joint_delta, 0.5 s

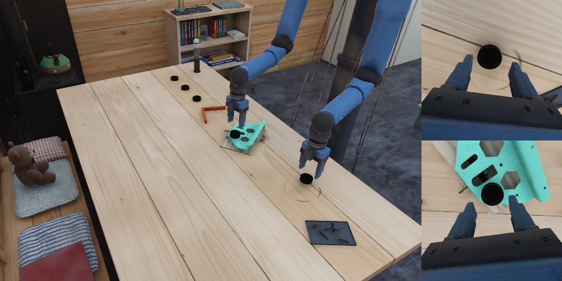R joints -19 14 74 0 -88 5, 497 -74 107, 0 1 -100, -24 97 1, 58. L joints 15 -4 88 0 -84 -5, 391 300 66, 0 0 -100, -17 99 0, 64. Torso joints 819. Base. Camera 1181 918 891, -39 -70 -60, -88 48 1

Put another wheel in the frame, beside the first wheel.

L492517426500557508500 B500500500
